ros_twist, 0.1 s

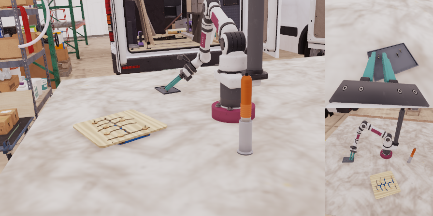R 186 -452 26, 78 -13 -62, -18 -98 -1, 19. Camera 439 1155 443, -13 -94 -31, -99 15 -6

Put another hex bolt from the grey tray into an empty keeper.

twist: {linear: {x: 0.000, y: 0.000, z: -0.025}, angular: {x: 0.00, y: 0.00, z: 0.00}}
gripper: {position: 0.013}
